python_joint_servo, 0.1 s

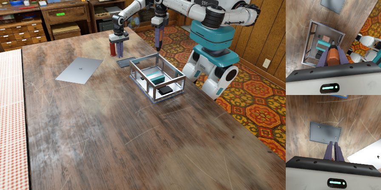R joints 86 27 -100 52 -87 78 -67, 609 -262 820, 0 -4 -100, 100 6 0, 10. L joints 99 11 -86 86 -82 95 17, 451 -2 991, 0 -1 -100, -85 -53 0, 34. Torso joints 343. Base. Camera 1041 936 1522, -35 -68 -65, -89 46 0
right.servo_j([1.493, 0.465, -1.754, 0.915, -1.526, 1.367, -1.176])
right.gripper.move(0.010)
left.servo_j([1.726, 0.199, -1.509, 1.496, -1.425, 1.664, 0.297])
left.gripper.move(0.034)
torso.move(0.343)
base.move(0.000, 0.000, 0.000)

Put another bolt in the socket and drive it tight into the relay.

right.servo_j([1.488, 0.441, -1.768, 0.899, -1.547, 1.364, -1.171])
left.servo_j([1.673, 0.206, -1.544, 1.520, -1.473, 1.612, 0.304])
left.gripper.move(0.024)
